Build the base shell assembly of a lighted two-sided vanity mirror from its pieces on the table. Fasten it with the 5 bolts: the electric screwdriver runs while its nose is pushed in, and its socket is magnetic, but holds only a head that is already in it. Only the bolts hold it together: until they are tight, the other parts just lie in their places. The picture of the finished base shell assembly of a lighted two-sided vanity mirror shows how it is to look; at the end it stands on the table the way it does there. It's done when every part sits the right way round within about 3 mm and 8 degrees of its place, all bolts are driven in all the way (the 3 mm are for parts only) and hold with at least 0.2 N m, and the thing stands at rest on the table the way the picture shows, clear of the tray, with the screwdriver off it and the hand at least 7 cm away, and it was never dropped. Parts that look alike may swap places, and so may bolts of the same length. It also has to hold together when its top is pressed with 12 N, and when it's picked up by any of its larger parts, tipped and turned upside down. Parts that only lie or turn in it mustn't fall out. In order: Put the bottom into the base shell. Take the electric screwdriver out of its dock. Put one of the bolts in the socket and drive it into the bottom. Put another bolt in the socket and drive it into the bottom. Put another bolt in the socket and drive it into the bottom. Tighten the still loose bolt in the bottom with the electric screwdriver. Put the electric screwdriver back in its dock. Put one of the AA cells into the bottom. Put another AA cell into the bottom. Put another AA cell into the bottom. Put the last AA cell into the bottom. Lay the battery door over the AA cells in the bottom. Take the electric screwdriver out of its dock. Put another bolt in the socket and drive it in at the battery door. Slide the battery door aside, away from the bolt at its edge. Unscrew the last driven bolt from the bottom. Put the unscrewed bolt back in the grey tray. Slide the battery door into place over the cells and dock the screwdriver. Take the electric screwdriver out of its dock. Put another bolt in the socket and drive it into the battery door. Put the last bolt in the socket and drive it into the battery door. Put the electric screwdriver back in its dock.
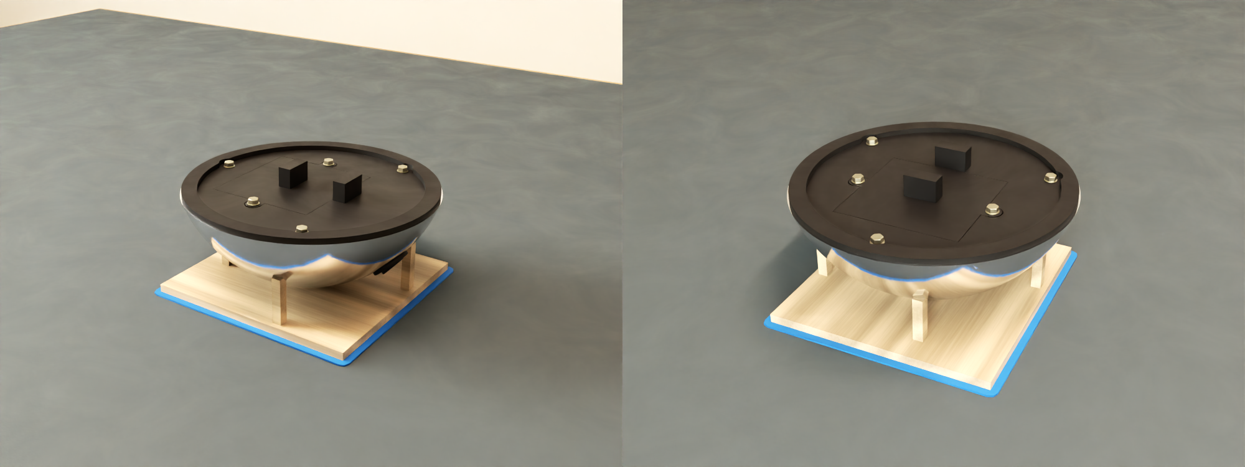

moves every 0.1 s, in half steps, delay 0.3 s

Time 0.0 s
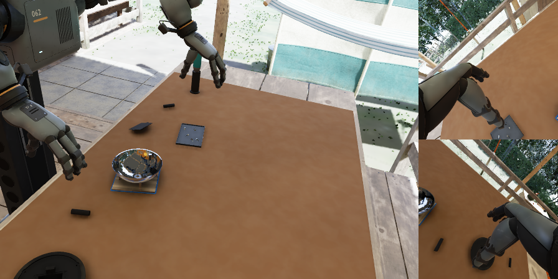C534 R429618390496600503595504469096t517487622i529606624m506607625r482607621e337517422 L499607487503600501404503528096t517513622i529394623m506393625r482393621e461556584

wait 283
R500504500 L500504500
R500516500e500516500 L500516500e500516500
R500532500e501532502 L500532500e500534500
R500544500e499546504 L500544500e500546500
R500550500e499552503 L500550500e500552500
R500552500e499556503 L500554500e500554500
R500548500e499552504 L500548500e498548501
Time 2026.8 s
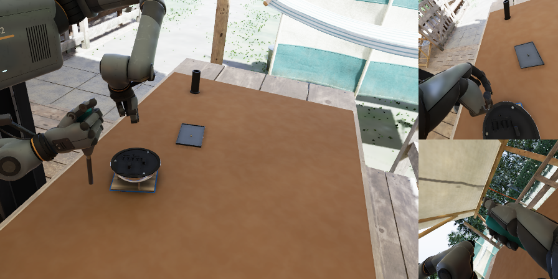C534 R445600419539469587587481455000t569594578i524536585m506525570r488522562e314622390 L456643475523596486533479408000t517461607i524450609m506456565r487458558e456553534

L499488503501464502500
L498488501501462502500
L496488501501462504500
L498488501501464504500t501498500
L500488500501464504500
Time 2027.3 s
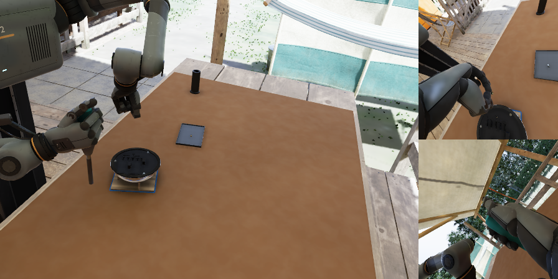C534 R445600419539469587587481455000t569594578i524536585m506525570r488522562e314622390 L455639478525597493563478426000t517461607i524450609m506456565r487458558e456553537

L500488500501464504500
L498488501503464503500i500504497
L499488498503464503500
L499490498504464505500
L499490498504464505500
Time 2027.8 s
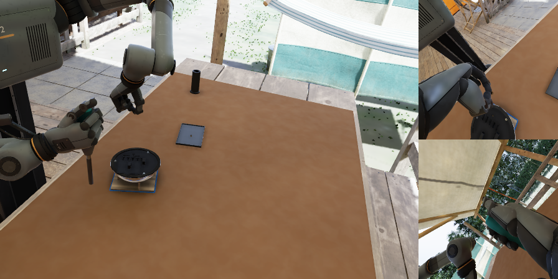C534 R445600419539469587587481455000t569594578i524536585m506525570r488522562e314622390 L455636479522597503586482452000t517460607i524449609m506456565r487458558e457554540

L501488497506462504500
L501488497506464506500
L501490497506464506500
L501490496506464506500e498498507
L501488496507464508500
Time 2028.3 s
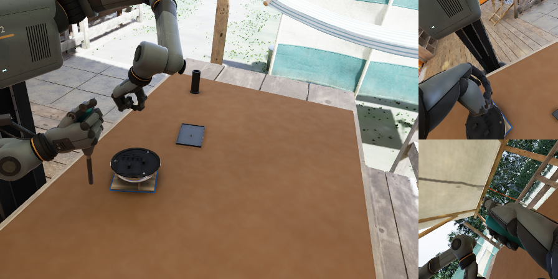C534 R445600419539469587587481455000t569594578i524536585m506525570r488522562e314622390 L454633479516598514598487483000t517460607i524449609m506456565r487458558e457555542

L502488495507464508500
L505490496507464508500
L505490496509466507500
L504490494510466509500
L504492492508466510500
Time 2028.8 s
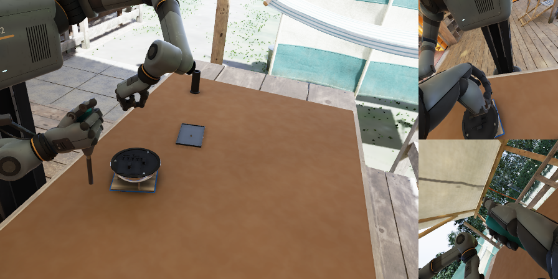C534 R445600419539469587587481455000t569594578i524536585m506525570r488522562e314622390 L453630479502597524598494517000t517460607i524449609m506456565r487458558e457556544

L504492494508466510500
L506490494510466509500
L506490494510466511500
L506492494511466513500
L509492495511466513500
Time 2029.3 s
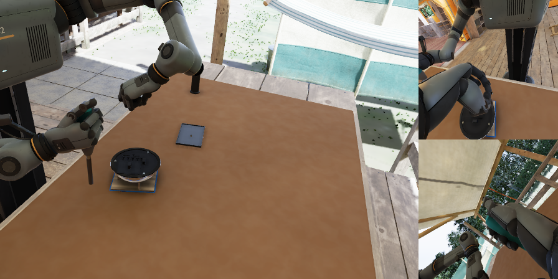C534 R445600419539469587587481455000t569594578i524536585m506525570r488522562e314622390 L453628478485594530588499547000t517460607i524449609m506456565r487458558e458557546

L513492493510468511500
L514492491511468513500
L517492490511468513500
L520494491511468513500e501502502
L520494491512468515500
